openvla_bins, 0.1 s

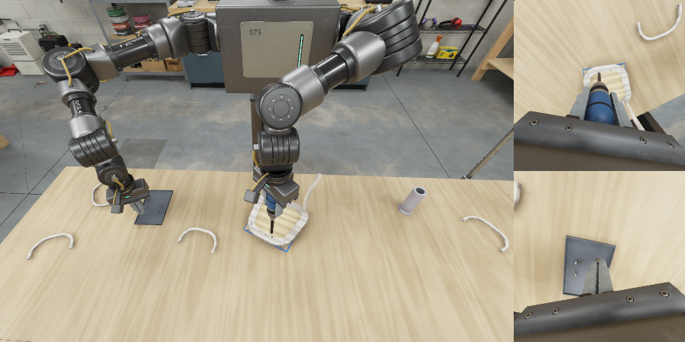R -397 133 797, 2 67 74, -92 31 -25, 2. L 43 92 609, 1 67 74, -62 -58 53, 35. Base. Camera 713, -2 -67 -74

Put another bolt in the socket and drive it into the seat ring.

135 127 126 125 130 121 0 126 120 128 127 131 131 0 128 128 128
